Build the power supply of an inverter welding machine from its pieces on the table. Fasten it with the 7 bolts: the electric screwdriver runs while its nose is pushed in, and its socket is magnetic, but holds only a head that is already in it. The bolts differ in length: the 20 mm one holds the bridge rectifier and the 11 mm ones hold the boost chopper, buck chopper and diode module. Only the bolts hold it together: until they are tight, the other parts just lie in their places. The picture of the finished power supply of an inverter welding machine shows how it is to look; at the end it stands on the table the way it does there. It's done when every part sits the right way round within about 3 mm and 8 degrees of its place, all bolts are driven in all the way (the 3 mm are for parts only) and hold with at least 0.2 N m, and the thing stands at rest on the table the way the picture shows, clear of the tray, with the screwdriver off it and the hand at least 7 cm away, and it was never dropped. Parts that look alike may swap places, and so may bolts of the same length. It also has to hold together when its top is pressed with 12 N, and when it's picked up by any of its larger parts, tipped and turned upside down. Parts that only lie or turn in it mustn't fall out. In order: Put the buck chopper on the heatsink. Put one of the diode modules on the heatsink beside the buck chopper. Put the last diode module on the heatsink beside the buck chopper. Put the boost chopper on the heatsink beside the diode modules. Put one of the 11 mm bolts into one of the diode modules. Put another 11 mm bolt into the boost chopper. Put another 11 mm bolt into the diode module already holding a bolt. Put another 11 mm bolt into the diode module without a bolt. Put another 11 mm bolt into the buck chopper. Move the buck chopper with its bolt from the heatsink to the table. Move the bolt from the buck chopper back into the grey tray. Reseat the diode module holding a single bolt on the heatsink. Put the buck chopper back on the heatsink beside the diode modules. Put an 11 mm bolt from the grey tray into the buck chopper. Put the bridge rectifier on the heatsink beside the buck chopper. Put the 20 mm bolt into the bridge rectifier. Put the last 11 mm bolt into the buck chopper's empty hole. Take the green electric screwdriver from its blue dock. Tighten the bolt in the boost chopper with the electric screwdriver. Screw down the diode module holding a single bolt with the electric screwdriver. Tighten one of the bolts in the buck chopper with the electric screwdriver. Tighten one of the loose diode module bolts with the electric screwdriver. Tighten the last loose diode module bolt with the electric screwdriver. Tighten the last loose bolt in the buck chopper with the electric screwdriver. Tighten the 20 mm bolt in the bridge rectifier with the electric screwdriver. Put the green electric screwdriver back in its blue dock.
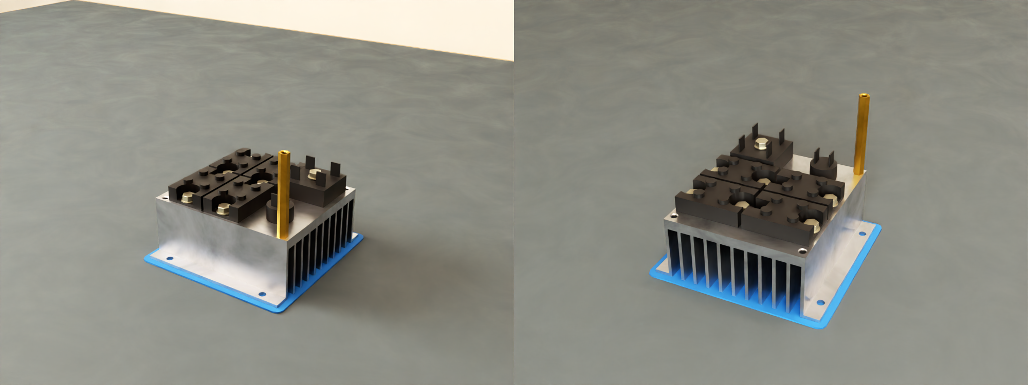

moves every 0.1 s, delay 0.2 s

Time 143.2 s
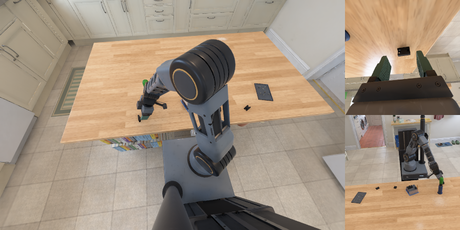C562 R454652333459591489527500404062e511543297

hold
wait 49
R499502499
R498505498500501500485
R497509497
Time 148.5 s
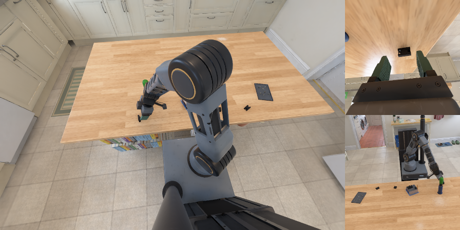C562 R453652333459590488527500404062e511543298

R496512497
R496513497500501500500
R497512498
R497511498
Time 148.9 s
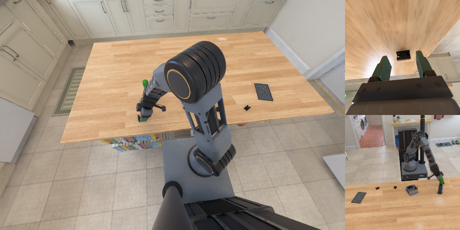C562 R452656332459590489526500403056e509544299

R497508499
R498506500
R499504500
hold
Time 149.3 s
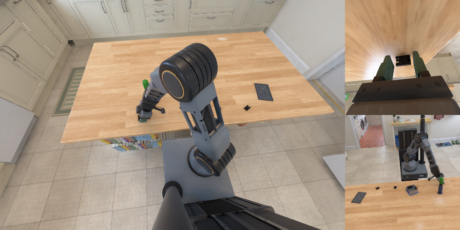C562 R451661331459590489525500403047e506546301

R500501500
R500500500500500500460
R500500500500500500460
R500500500500500500460
hold
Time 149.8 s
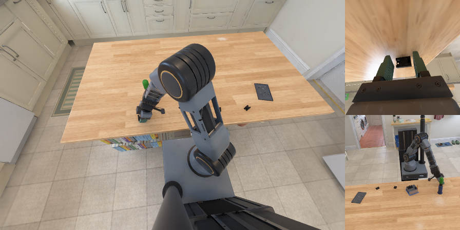C562 R450661331459590489525500403047e505547301

R501500500500500500460
R501500500500500500490
R500500500500500500490
R500500500500500500490
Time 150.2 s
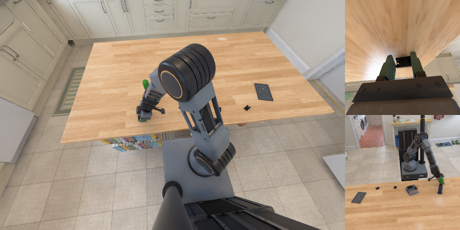C562 R451662331459590489525500403037e505547302

hold
R500500500
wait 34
R500499500
R500497500
R501494499500500499500
R503490497498500498500
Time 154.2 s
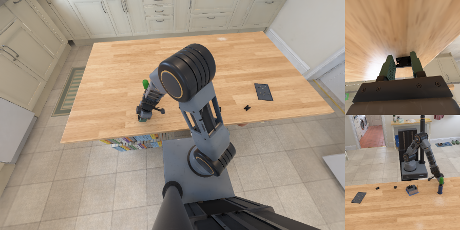C562 R450661331459590489525500403037e505547301

R508488495496499497500
R514488493495497494500
R519488491494496490500
R524488490493496487500
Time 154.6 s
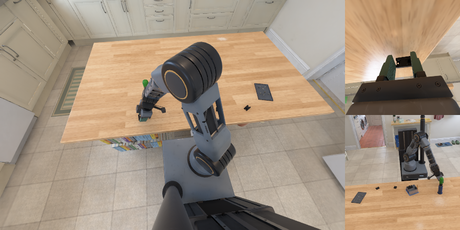C562 R453657330462591485526495404037e507545299

R527489490494495484500
R528490490495495481500
R528491493498495478500
R530493497500496476500
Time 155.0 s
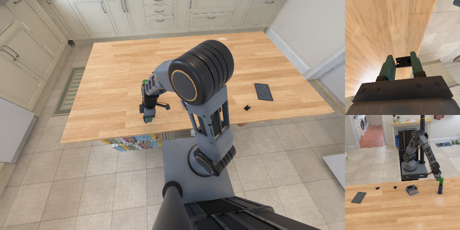C562 R463652325482595475530481406037e511542296

R531495502502496474500
R531497506504497472500
R528499510507497471500
R524501515509497470500
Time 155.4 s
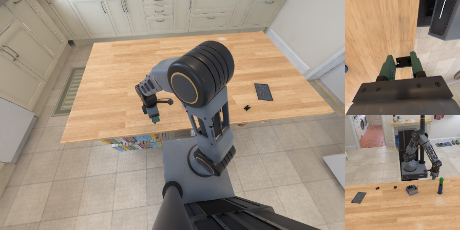C562 R476649325517595476527472408037e511542295

R518504519512495470500
R511507522515494469500
R504509523518492470500
R499511524520491472500
